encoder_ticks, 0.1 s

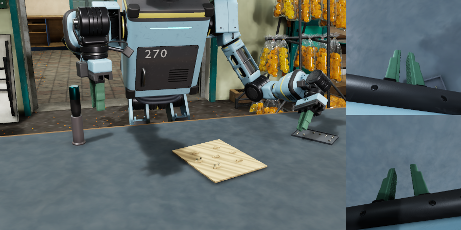R joints 109 21 -47 40 53 -108 -95, 681 -321 238, 1 0 -100, 96 27 1, 26. L joints 40 26 19 91 66 -88 82, 542 389 59, 51 -58 -64, -85 -20 -49, 12. Torso joints 409. Base. Camera 1589 -350 513, -92 23 -32, 24 97 0
3294,2283,1510,2500,2652,818,962,26,2505,2343,2268,3082,2794,1044,2978,12,409,0,0,2048

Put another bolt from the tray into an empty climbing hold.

3294,2283,1510,2499,2652,818,961,26,2514,2363,2339,2986,2847,1017,3045,12,409,0,0,2048
